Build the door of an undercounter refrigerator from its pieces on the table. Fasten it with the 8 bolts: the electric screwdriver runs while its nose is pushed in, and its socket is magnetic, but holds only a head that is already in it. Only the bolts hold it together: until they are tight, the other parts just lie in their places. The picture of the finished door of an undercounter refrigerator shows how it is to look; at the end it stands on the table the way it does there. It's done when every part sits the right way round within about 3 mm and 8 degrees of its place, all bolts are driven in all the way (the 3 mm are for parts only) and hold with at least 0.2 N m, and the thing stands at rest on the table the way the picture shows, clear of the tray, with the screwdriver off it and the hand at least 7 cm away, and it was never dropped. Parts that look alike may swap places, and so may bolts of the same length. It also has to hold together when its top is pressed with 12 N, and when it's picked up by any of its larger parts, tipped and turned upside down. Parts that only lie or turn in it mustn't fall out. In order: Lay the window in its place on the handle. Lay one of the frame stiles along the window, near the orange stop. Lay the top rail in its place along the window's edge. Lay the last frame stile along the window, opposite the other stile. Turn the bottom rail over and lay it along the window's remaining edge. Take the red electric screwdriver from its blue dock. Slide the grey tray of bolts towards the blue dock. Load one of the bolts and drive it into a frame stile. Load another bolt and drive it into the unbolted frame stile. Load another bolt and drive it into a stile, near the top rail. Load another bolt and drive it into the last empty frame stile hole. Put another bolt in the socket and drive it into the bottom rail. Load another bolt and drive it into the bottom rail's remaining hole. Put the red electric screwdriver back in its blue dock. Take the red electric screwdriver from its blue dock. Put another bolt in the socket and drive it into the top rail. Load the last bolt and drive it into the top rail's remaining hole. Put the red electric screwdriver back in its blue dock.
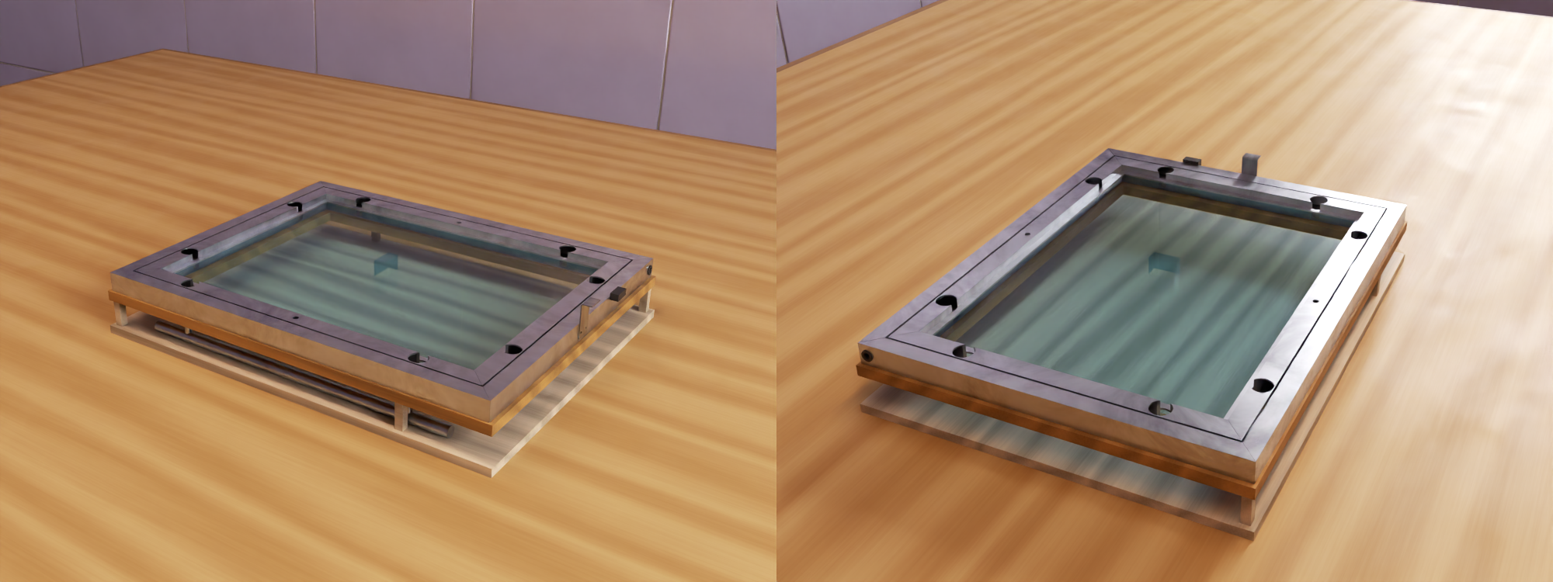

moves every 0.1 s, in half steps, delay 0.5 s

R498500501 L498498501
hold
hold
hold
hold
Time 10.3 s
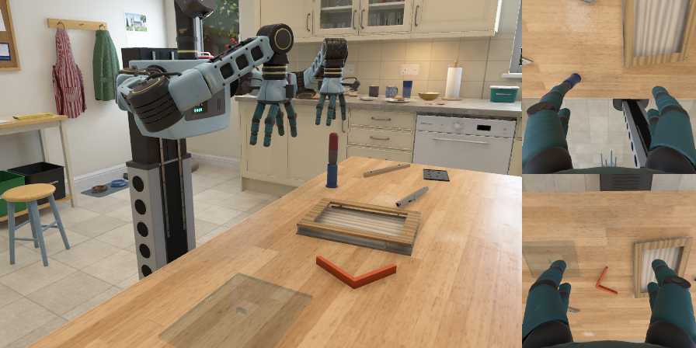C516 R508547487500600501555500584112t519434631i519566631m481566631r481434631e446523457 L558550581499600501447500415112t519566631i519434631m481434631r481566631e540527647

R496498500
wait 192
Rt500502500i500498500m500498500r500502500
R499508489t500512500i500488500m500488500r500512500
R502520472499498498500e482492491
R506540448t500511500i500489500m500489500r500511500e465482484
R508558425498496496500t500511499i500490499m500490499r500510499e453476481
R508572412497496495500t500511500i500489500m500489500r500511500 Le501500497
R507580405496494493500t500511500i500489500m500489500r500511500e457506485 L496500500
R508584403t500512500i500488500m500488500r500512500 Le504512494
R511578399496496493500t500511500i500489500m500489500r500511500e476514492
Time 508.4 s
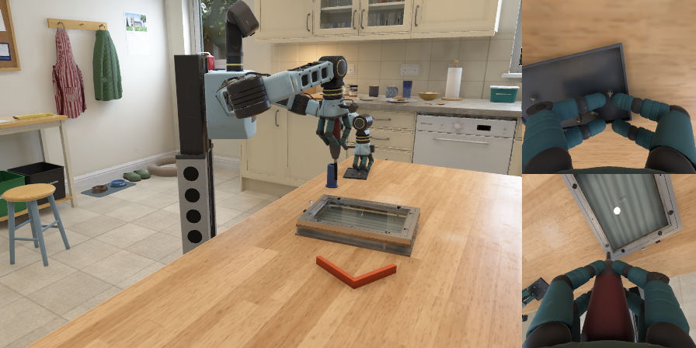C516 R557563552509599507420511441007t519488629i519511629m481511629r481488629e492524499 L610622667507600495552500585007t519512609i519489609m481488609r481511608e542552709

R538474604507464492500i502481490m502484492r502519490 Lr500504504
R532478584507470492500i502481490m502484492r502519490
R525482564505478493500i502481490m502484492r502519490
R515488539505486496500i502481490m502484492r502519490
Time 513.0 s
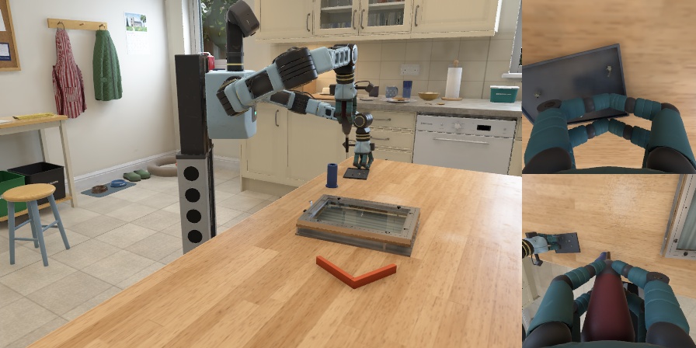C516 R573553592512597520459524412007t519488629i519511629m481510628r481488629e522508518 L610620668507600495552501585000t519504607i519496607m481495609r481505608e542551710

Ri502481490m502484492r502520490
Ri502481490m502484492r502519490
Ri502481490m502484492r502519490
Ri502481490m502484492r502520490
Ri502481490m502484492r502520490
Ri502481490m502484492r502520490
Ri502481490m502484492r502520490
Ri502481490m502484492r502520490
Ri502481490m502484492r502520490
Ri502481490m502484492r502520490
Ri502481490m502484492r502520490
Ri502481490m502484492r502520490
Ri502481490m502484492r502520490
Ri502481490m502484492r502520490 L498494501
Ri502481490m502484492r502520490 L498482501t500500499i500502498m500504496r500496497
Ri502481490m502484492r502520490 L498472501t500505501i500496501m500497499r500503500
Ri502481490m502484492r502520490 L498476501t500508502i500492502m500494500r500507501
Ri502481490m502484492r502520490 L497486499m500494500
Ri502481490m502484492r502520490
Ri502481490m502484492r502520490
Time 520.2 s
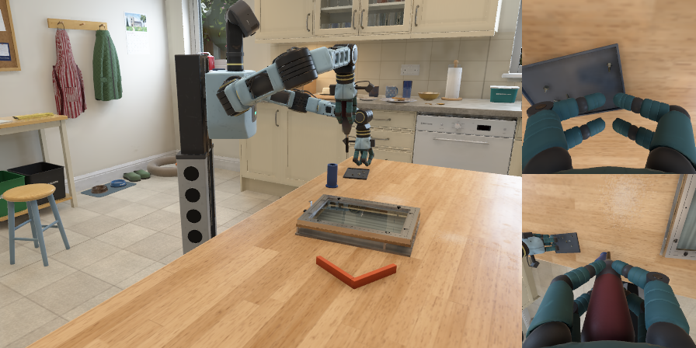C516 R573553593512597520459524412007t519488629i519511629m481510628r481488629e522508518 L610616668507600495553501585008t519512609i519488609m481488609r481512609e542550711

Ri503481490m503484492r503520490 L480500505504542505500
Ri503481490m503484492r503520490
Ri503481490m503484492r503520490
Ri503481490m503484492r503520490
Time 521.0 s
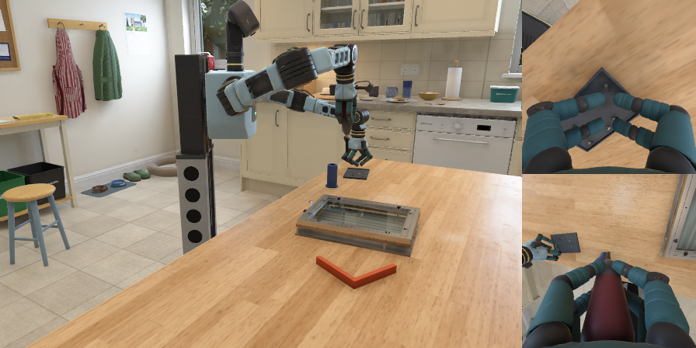C516 R573553593512597520459524412007t519488629i519511629m481510628r481488629e522508518 L602616670500600499591500542008t519512609i519488609m481488609r481512609e540549715

Ri503481490m503484492r503520490
Ri503481490m503484492r503520490
Ri503481490m503484492r503520490
Ri503481490m503484492r503520490
Ri503481490m503484492r503520490
Ri503481490m503484492r503520490
Ri503481490m503484492r503520490
Ri503481490m503484491r503520489
Ri503481490m503484491r503520489
Ri503481490m503484492r503520490
Ri503481490m503484492r503520490
Ri503481490m503484492r503520490
Ri503481490m503484492r503520490
Ri503481490m503484492r503520490
Ri503481490m503484492r503520490
Ri503481490m503484492r503520490
Ri503481490m503484492r503520490
Ri503481490m503484491r503520489
Ri503481490m503484491r503520489
Ri503481490m503484492r503520490
Ri503481490m503484492r503520490
Ri503481490m503484492r503520490
Ri503481490m503484492r503520490
Ri503481490m503484492r503520490
Ri503481490m503484491r503520489
Ri503481490m503484491r503520489
Ri503481490m503484492r503520490
Ri503481490m503484492r503520490
Ri503481490m503484492r503520490
Ri503481490m503484492r503520490
Ri503481490m503484492r503520490 L496506500500506500500
Ri503481490m503484491r503520489 L495518498500514500500
Ri503481490m503484491r503520489 L495526498500518500500
Ri503481490m503484492r503520490 L496528500500518500500
Ri503481490m503484492r503520490 L496524500
Ri503481490m503484492r503520490 L496520500
Ri503481490m503484492r503520490 L496514500499502498500
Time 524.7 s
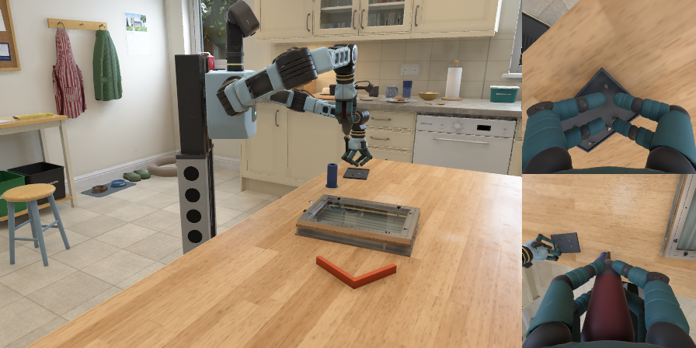C516 R573553593512597520459524412007t519488629i519511629m481510628r481488629e522508518 L601617670500600499591500540008t519512609i519488609m481488609r481512609e540550715

Ri503481490m503484492r503520490
Ri503481490m503484491r503520489
Ri503481490m503484491r503520489
Ri503481490m503484492r503520490
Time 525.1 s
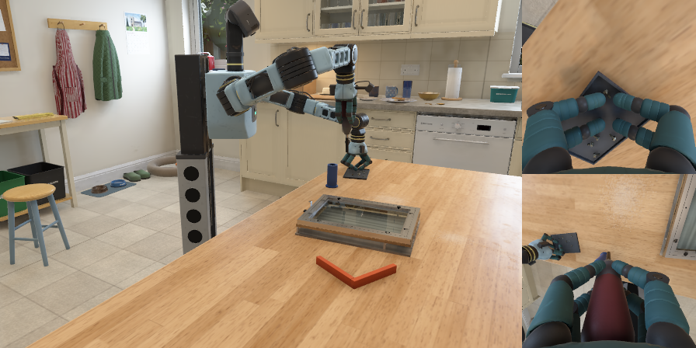C516 R573553593512597520459524412007t519488629i519511629m481510628r481488629e522508518 L601622670500600499595501532008t519512609i519488609m481488609r481512609e540551714

Ri503481490m503484492r503520490
Ri503481490m503484492r503520490 Li500499501
Ri503481490m503484492r503520490
Ri503481490m503484492r503520490 Li500498501
Ri503481490m503484491r503520489
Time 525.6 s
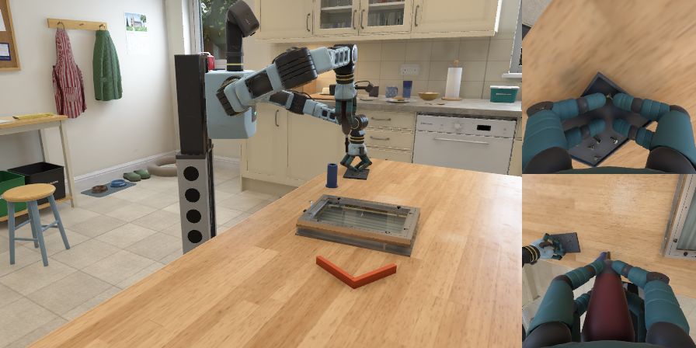C516 R573553592512597521459524412007t519488629i519511629m481510628r481488629e522508518 L601623670500600499595500531007t519512609i519488609m481488609r481512609e540552714

Ri503481490m503484491r503520489 Lt500501501
Ri503481490m503484492r503520490
Ri503481490m503484492r503520490
Ri503481490m503484492r503520490
Ri503481490m503484492r503520490 Lm500500501
Ri503481490m503484492r503520490 Li500498502
Ri503481490m503484491r503520489 Lt500502502
Ri503481490m503484491r503520489
Ri503481490m503484492r503520490 Lm500499501
Ri503481490m503484492r503520490
Ri503481490m503484492r503520490 L499502503
Ri503481490m503484492r503520490 L501500502i500498502
Ri503481490m503484492r503520490 L503500501
Ri503481490m503484491r503520489 L504500498m500499501
Ri503481490m503484491r503520489 L504502498
Ri503481490m503484492r503520490 L503504501
Ri503481490m503484492r503520490
Ri503481490m503484492r503520490 Lt500502501
Ri503481490m503484491r503520489
Ri503481490m503484491r503520489 Li500500501
Ri503481490m503484492r503520490
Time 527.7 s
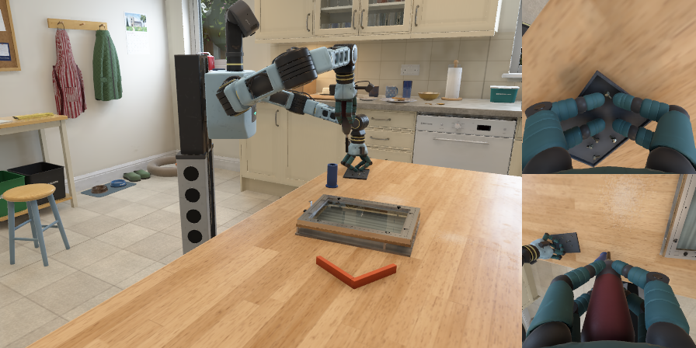C516 R573553592512597520459524412007t519488629i519511629m481510628r481488629e522508518 L601622669500600499595500531008t519512609i519487609m481488609r481512609e540552713

Ri503481490m503484492r503520490
Ri503481490m503484492r503520490
Ri503481490m503484491r503520489
Ri503481490m503484491r503520489
Ri503481490m503484492r503520490 Lm500501500
Ri503481490m503484492r503520490 Li500500501m500501500
Ri503481490m503484492r503520490 Lm500500499
Ri503481490m503484491r503520489
Ri503481490m503484491r503520489
Ri503481490m503484491r503520489 Lt500503501
Ri503481490m503484492r503520490
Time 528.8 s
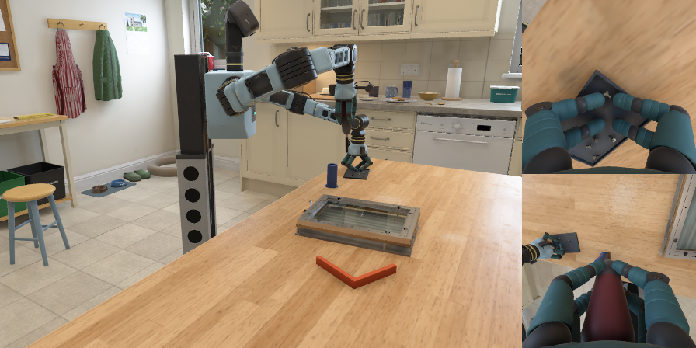C516 R573553592512597521459524412007t519488629i519511629m481510628r481488629e522508518 L602622669500600499595500531008t519512609i519488609m481488609r481512609e540552713

Ri503481490m503484492r503520490
Ri503481490m503484492r503520490 L499504503m500500501
Ri503481490m503484491r503520489
Ri503481490m503484491r503520489 Lt500497501i500505501m500504500r500495500
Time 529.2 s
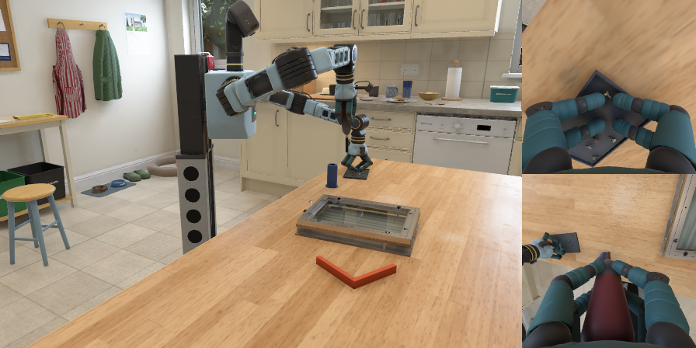C516 R573553592512597521459524412007t519488629i519511629m481510628r481488629e522508518 L602623669500600499595500531008t519512609i519488609m481488609r481512609e540552713

Ri503481490m503484492r503520490 Lt500496500m500505500
Ri503481490m503484492r503520490 Lt500495500
Ri503481490m503484492r503520490 Lt500495500i500504500m500505500r500495500
Ri503481490m503484491r503520489 Lt500496501
Ri503481490m503484491r503520489 Lt500500501i500501500m500501500r500499500
Ri503481490m503484491r503520489 Lt500499499i500504498m500504498r500496498
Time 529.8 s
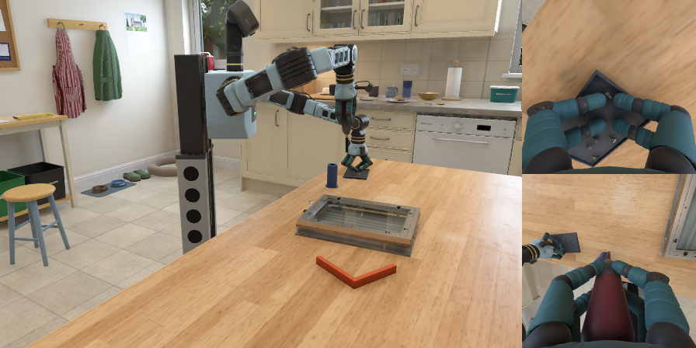C516 R573553592512597521459524412007t519488629i519511629m481510628r481488629e522508518 L602623669500600499595500531005t519511609i519490609m481489609r481510609e540552713

Ri503481490m503484492r503520490 Lm500504497r500496497
Ri503481490m503484492r503520490 Lt500498499
Ri503481490m503484492r503520490 L498500501m500504498
Ri503481490m503484491r503520489 L498498501
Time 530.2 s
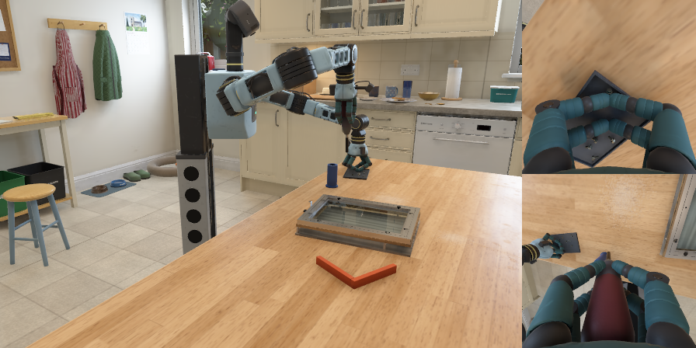C516 R573553592512597520459524412007t519488629i519511629m481510628r481488629e522508518 L602623669500600499595500531000t519506609i519495609m481493609r481506609e540552713

Ri503481490m503484491r503520489 L497494499e504492498
Ri503481490m503484492r503520490 L496490500i500504498m500505497r500495497
Ri503481490m503484492r503520490 L498486501
Ri503481490m503484492r503520490 L498482501
